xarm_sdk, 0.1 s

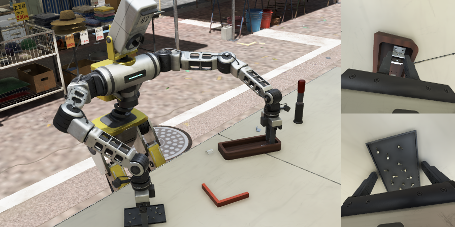R 500 -307 13, 0 0 -100, -81 59 0, 110. L 557 383 44, 0 0 -100, 87 -49 0, 29. Base. Camera 1399 -932 930, -68 59 -43, 68 73 -6
right.set_servo_cartesian([499.6, -307.2, 12.6, -179.8, -0.1, -126.2])
right.set_gripper_position(850)
left.set_servo_cartesian([557.0, 383.5, 44.2, -179.9, 0.2, 60.4])
left.set_gripper_position(227)
base.move(0.0, 0.0, 0.0)

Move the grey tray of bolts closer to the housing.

right.set_servo_cartesian([499.7, -307.1, 12.6, -179.8, -0.1, -126.2])
left.set_servo_cartesian([557.7, 382.2, 39.2, -180.0, 0.1, 60.3])
left.set_gripper_position(212)
